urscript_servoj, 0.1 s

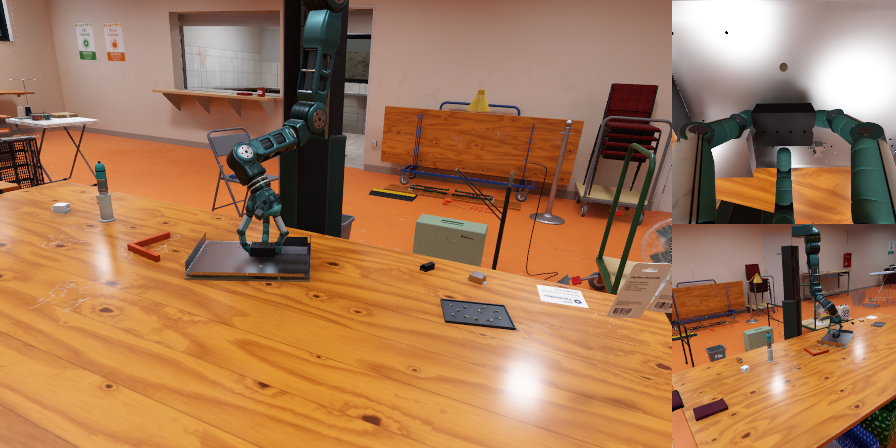R joints 51 3 74 37 -89 72, 302 -178 45, -3 0 -100, -61 -79 2, 61, tips 0 -45 153, 38 22 152, -23 13 149. Torso joints 835. Base. Camera 1385 -189 494, -92 18 -34, 17 98 5
servoj([0.8966, 0.0468, 1.2974, 0.6473, -1.5573, 1.2607])
rq_move(151)
set_thumb([0.000, -0.045, 0.153])
set_index([0.038, 0.022, 0.152])
set_middle([-0.023, 0.013, 0.149])
set_torso([0.835])
set_base([0.000, 0.000, 0.0000])

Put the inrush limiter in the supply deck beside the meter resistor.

servoj([0.8967, 0.0481, 1.2913, 0.6474, -1.5534, 1.2576])
rq_move(176)
set_thumb([0.000, -0.032, 0.150])
set_index([0.020, 0.013, 0.148])
set_base([0.000, 0.000, -0.0001])
